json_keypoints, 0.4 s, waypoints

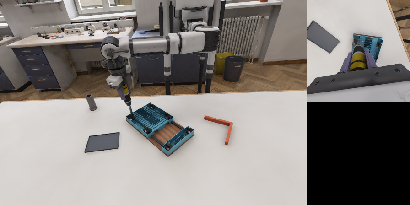R 653 -347 184, -17 3 -99, -90 41 16, 34. Base. Camera 1264 -155 573, -81 -9 -58, -5 100 -8
{"arm": {"points": [672.8, -350.2, 301.9, 677.1, -358.2, 179.3, 628.8, -336.2, 188.0]}, "base": [0.0, 0.0, 0.000]}

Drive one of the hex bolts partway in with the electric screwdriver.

{"arm": {"points": [672.9, -350.6, 302.9, 673.1, -355.1, 181.0, 632.8, -339.3, 188.3]}, "base": [0.0, -0.1, 0.000]}
